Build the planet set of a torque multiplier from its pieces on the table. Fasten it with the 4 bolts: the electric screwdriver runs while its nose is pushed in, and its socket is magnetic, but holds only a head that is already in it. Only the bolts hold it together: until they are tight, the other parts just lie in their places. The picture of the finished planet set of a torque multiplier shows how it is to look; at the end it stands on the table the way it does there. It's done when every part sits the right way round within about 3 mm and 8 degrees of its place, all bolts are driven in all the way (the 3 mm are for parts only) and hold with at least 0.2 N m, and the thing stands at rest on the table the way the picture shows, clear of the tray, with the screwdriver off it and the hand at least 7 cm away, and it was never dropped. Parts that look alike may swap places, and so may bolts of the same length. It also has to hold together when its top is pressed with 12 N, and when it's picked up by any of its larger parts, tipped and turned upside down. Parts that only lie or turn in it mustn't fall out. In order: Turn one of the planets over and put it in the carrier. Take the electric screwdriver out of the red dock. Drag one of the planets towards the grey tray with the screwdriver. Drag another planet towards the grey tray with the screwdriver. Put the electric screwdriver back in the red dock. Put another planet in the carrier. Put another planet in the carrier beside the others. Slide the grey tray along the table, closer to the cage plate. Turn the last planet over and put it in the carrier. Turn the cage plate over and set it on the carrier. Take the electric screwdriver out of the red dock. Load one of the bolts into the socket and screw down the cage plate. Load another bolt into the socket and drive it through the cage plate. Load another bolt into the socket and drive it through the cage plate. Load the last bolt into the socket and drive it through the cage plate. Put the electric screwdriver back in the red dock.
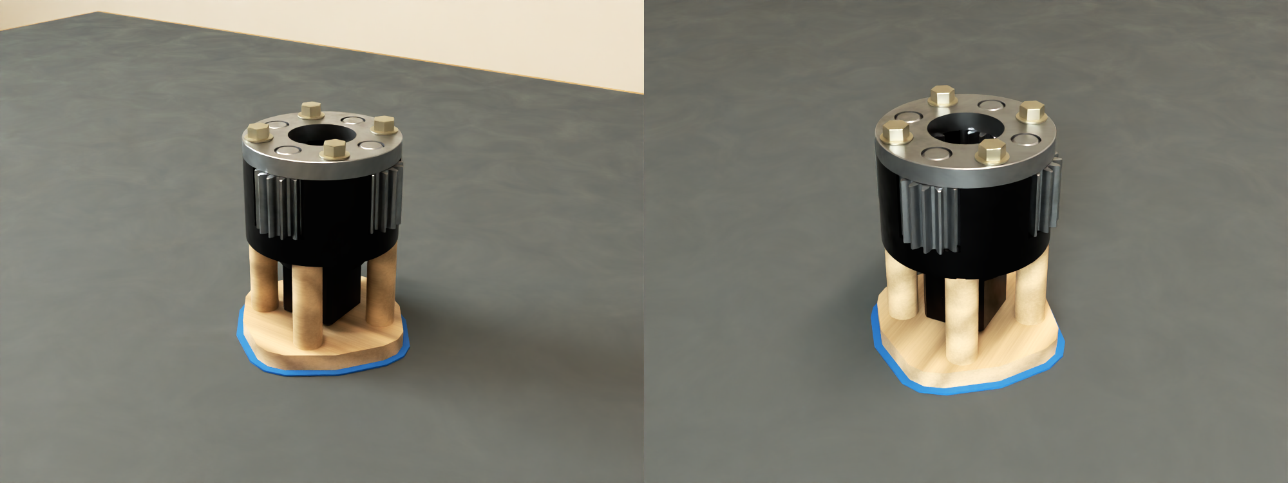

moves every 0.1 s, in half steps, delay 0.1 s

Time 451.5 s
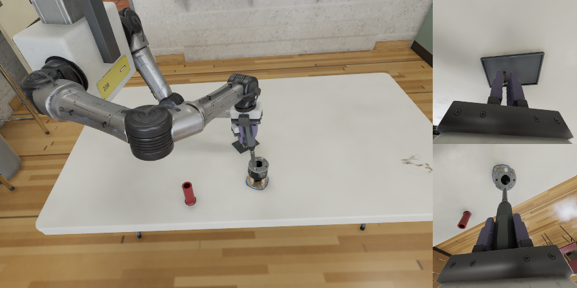C546 R519657410512599494596487475032e457599355 L518726470499600501597501526011e438682488

R528500495506500516500
R534502492507500519500
R532504492504500515500
R519504496502500508500
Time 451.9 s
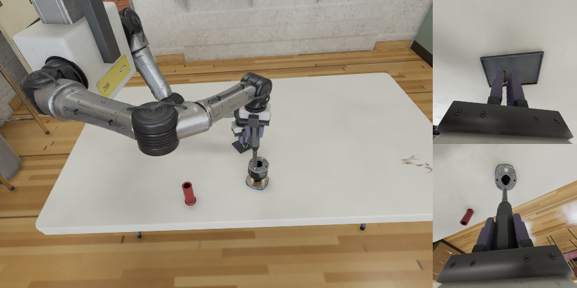C546 R526656409499600498597500474032e460601361 L518726470499600501597501526011e438682488

hold
R501502498501500498500
hold
hold
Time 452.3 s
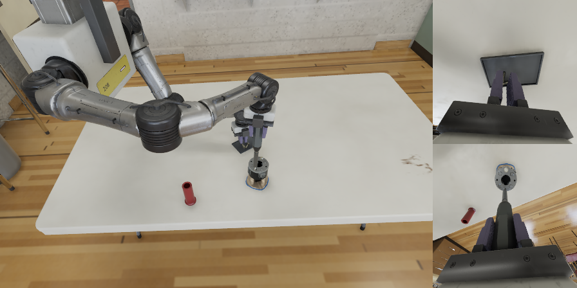C546 R526656409498600498597501474032e461602363 L518726470499600501597501526011e438682488

hold
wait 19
R499502502499500497500
R491496503498500492500
R482490505497500486500
